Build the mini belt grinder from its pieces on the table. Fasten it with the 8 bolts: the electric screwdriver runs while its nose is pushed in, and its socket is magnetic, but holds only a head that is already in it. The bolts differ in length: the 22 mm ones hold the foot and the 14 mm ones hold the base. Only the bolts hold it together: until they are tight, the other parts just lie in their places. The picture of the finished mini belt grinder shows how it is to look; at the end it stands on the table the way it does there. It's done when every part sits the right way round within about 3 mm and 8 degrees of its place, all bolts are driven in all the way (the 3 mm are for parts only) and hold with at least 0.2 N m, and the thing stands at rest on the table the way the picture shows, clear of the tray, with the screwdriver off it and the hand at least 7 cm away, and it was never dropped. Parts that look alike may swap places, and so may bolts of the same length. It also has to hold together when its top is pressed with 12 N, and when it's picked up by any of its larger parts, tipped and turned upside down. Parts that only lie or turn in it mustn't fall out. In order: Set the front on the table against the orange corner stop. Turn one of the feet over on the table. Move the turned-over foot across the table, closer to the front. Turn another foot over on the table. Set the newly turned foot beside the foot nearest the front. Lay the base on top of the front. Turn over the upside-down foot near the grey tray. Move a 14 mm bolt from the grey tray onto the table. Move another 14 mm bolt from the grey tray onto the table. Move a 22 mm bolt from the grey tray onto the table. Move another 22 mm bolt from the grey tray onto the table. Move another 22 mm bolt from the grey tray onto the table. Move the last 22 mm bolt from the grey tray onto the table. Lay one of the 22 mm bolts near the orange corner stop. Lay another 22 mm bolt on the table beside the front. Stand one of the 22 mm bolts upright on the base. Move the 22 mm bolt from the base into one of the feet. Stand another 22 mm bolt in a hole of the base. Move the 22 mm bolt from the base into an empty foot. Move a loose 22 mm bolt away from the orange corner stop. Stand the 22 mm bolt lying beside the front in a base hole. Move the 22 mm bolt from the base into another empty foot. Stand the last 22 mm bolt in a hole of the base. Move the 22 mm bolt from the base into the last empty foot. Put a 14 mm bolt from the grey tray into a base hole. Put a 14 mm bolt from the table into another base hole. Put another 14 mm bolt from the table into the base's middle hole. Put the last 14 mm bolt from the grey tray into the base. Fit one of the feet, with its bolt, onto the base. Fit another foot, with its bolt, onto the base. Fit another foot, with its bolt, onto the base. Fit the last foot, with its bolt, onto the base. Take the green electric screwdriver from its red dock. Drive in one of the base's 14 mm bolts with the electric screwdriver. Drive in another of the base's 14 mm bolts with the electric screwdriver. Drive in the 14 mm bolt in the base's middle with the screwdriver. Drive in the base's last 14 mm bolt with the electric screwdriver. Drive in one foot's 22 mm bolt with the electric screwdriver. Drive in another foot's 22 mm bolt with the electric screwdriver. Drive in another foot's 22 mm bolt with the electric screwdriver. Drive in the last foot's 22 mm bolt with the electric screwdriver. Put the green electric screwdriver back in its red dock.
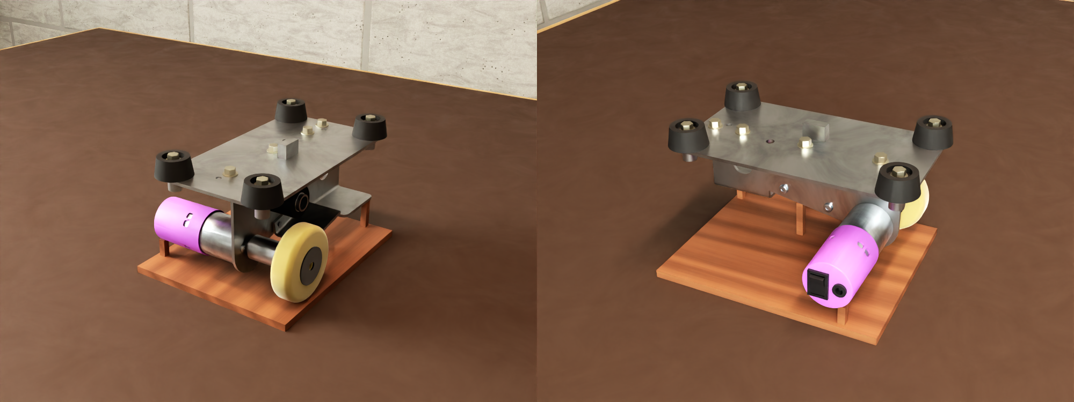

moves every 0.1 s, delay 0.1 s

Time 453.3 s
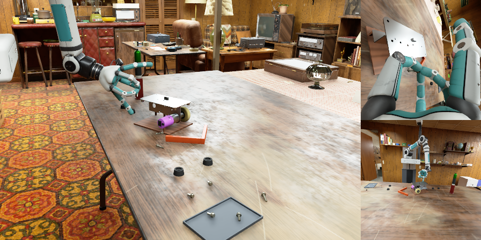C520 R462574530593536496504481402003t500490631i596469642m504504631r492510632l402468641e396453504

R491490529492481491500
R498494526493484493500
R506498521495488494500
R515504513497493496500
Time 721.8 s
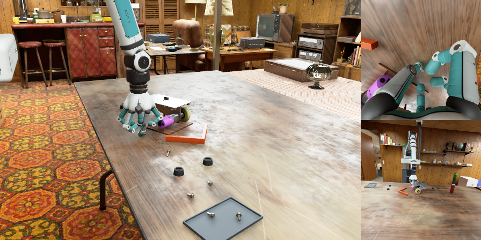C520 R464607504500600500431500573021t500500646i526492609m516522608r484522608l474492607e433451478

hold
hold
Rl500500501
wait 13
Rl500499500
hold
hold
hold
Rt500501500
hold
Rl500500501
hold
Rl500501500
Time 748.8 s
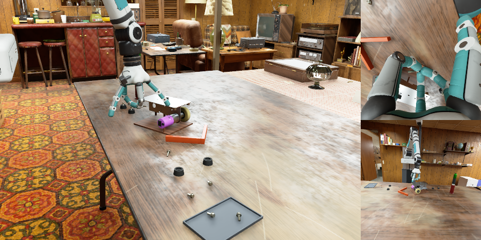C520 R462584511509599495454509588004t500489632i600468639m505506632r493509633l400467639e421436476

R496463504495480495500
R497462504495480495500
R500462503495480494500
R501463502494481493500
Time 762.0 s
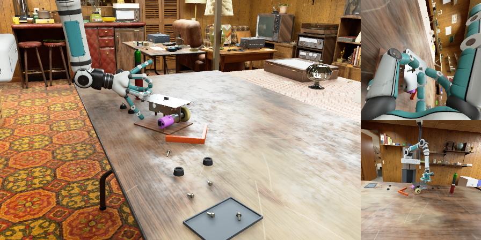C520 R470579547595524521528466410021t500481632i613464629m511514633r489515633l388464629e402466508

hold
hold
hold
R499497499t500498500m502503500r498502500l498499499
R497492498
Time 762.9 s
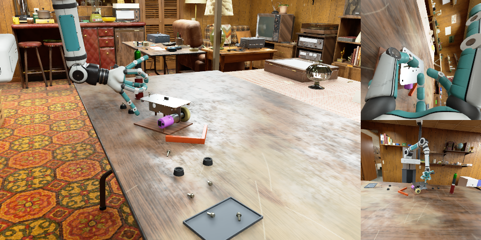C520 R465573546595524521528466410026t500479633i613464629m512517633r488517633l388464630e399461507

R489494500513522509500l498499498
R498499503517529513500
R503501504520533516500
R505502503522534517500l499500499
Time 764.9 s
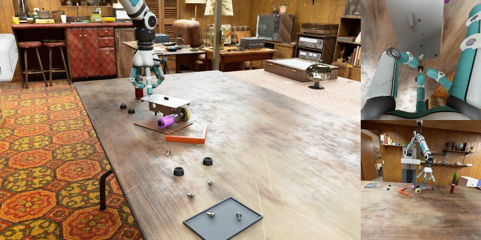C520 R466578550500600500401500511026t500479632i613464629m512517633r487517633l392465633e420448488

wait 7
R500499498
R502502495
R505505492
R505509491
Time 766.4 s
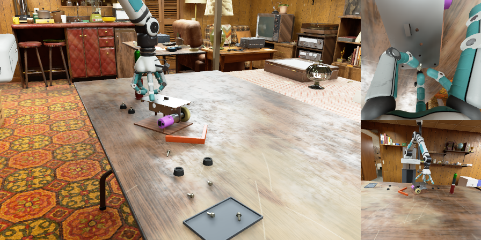C520 R468584546500600500401500511026t500479632i613464629m512517633r487517633l391465633e423450488

R500503499
hold
hold
Rt500502500m499498500r501499500
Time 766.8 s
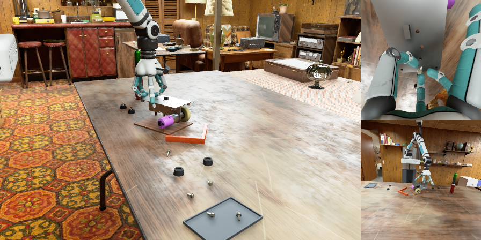C520 R469586546500600500401500511026t500479632i613464629m512517633r487517633l391465633e423452489

Rt500505500m497496500r503496500
Rm497496500
Rt500505500m497496500r503496500
Rt500505500m497495500r503496500
Rt500505500m497495500r503496500
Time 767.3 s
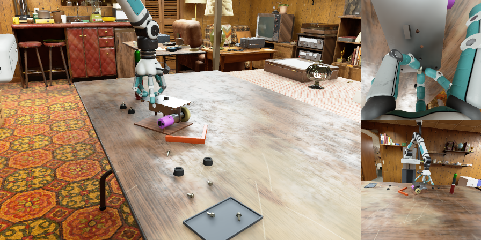C520 R469586546500600500401500511018t500484632i613464629m510514633r490514633l391465633e423452489

Rt500505500m497495499r503496499
Rt500505500m496495499r503496499
Rt500505500r503496500
Rt500505500m497498500r503496500
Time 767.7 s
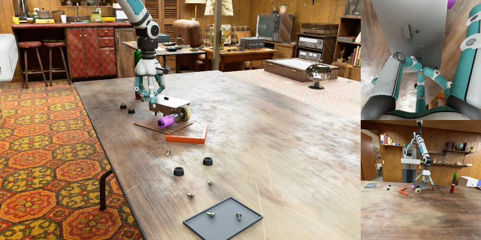C520 R469586546500600500401500511005t500490633i613464629m507508633r493509633l391465633e423452489

Rt500501498i499500501m498499498r501499498
Rt500502496i496501504m498497496r502498496l499500499
Ri494502505l502500502
Ri494502505m498498498l504501503
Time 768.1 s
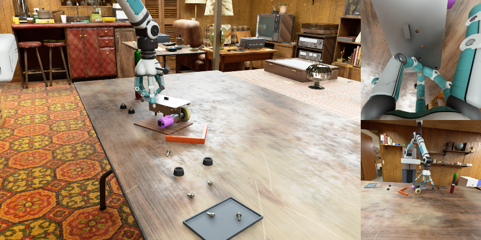C520 R469586546500600500401500511002t500492633i612464630m505507632r494508633l392465633e423452489

Ri494502505l503501503
R499496499i494502505l503501502
R499493499i494502504l503501502
R499491499t500502499i494502504m499499499
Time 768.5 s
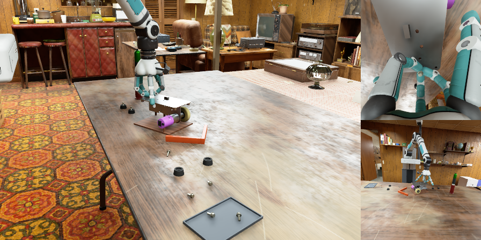C520 R469586546500600500401500511002t500492632i606466635m505507632r494508632l395466636e423451489

R499493500i494502504
R499496500i493502504
hold
hold
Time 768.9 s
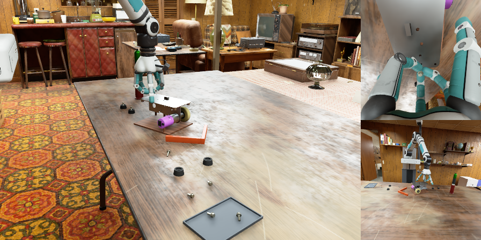C520 R468583547500600500401500511002t500492632i597468641m506507632r494508632l402468641e422450488

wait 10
Rm499499500
R500498498t500503497i501500500m498498499r503497497
R501493498t500508494i502499499m496495496r505494494l494498496
R502488496t500512489i501500500m493491491r508490489l495498496
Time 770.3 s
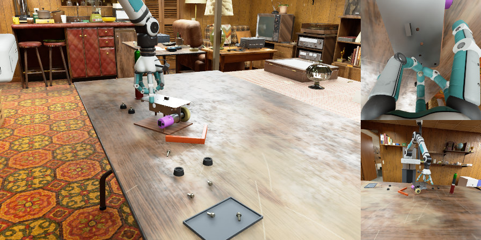C520 R468583547500600500401500511002t500492632i594469643m505507632r494508632l402468642e422450488

R506484488500503500500t500513489i498501501m492490490r509489488l497499498
R512482478500505500500i496501502
R518484468500507500500l499500500
R523487462500508500500i496501502
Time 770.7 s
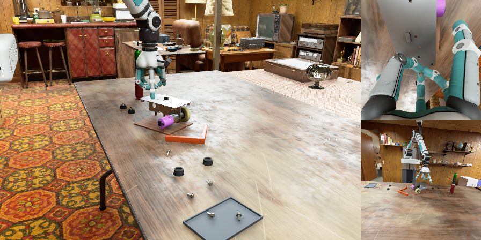C520 R471577542500600500401500515000t500493631i593470643m505506631r494508632l400467640e423445484

R524493458500509500500
R523497456500509500500l502501501
R522499455500509500500l503501502
R523499454500508500500l504501502
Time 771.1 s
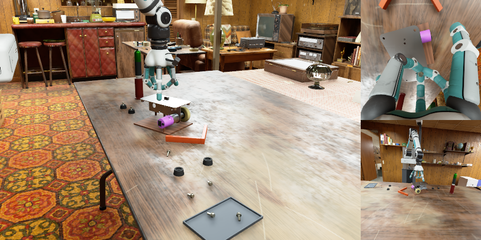C520 R482574525500600500404499527000t500493631i590471645m505506631r494508632l400468640e427441475

R523500454499508500500r510489488l504501502
R524499454499509500500
R523499454500509500500l503501502
R522499455500508499500l504501502
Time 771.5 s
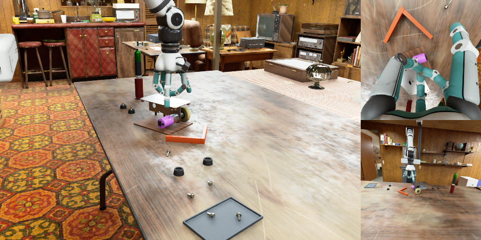C520 R491575508499600500407499538000t500493631i590471645m505506631r494508632l405469642e432439466

R523500456499508499500
R525503457499509500500l501500500
R524510458500509500500l501501500
R522516459500509500500l502501501
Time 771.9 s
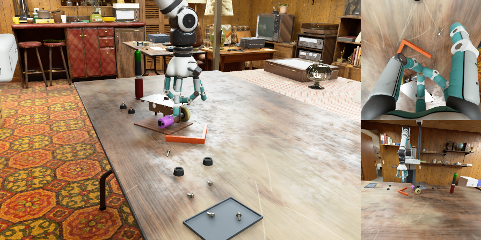C520 R503575487499600500414500551000t500493631i590471645m505506631r494508632l409470644e438440457

R519524462500509500500
R518531466500509499500
R517535469499508499500m491491491
R516534470499508499500
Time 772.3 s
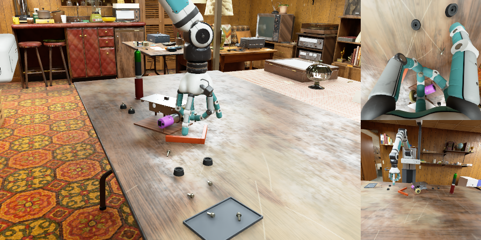C520 R512585472499600501422499562000t500493631i590471645m505506631r494508632l411471645e446448451

R514530473500508499500
R510524476500506500500
R506517482500504500500r510488487
R503512488500503499500
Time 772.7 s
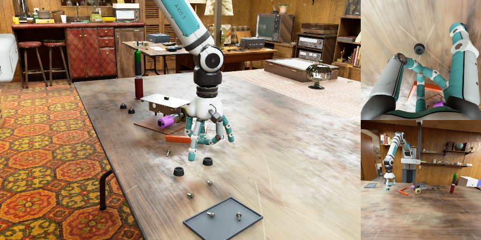C520 R518599460499600500429499570000t500493631i590471645m505506631r494508632l411471645e454459446

R501506494
hold
Rt500512490
hold
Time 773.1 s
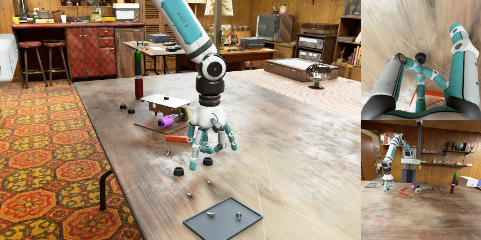C520 R520602457500600500431500572000t500493631i590471645m505506632r494508632l411471645e455461444

hold
hold
hold
hold
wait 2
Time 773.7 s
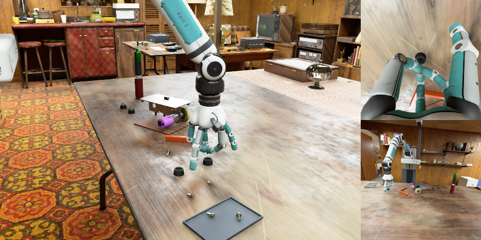C520 R520602457500600500431500572000t500493631i590471645m505506632r494508632l411471645e455461444

hold
R499501498
R499504496
R499507495
R500507495
R500505496
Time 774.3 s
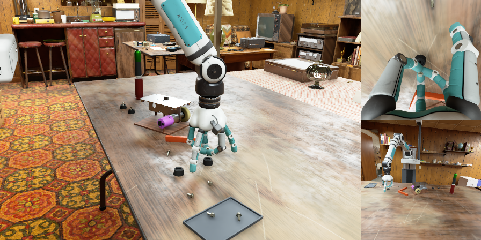C520 R520604456500600500431500572000t500494631i590471645m505506631r494507632l411471645e456462444

R499503498
R499501499
hold
Rr510488486
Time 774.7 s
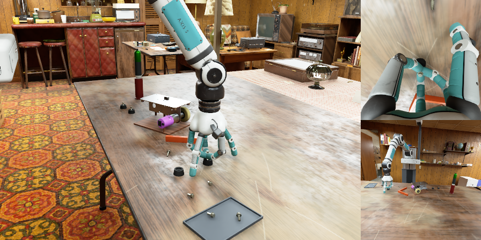C520 R520606455500600500431500572000t500494631i590471645m505506631r494507632l411471645e456464443

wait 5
R499500500
hold
hold
R500500499
hold
R499501499
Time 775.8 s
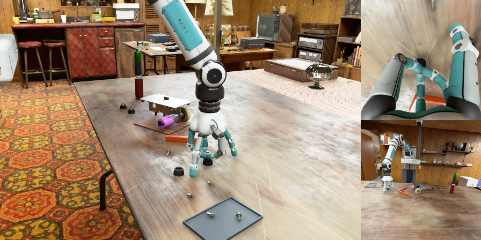C520 R520606455500600500431500572000t500494631i590471645m505506631r494507632l411471645e457464443

hold
hold
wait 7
R499499500t499512490
R498498499t499512490
